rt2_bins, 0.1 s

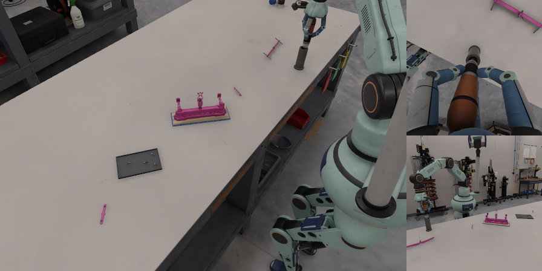R 368 -487 166, 1 5 -100, 0 -100 -5, 21, tips 0 -28 145, 13 6 143, -12 7 143. Base. Camera -11 781 836, 42 -55 -73, -80 -60 -1

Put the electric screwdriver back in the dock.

0 128 128 127 128 128 128 243 128 128 128 128 128 128 128 128 128 128 128 128
